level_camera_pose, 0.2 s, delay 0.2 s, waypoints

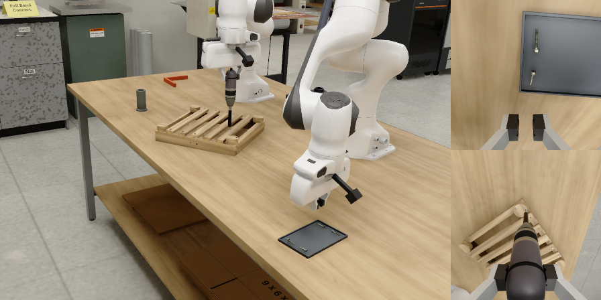R 28 387 1540, 0 100 -1, -86 0 -52, 35. L 249 598 1104, -3 100 7, -72 3 -70, 14. Camera 658, 1 38 92, 100 -3 0
R507597635500600499414500448035 L562650526497600507428503430014

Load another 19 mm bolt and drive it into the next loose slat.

R507596635500600499414500448000 L564652522500600501421500438014
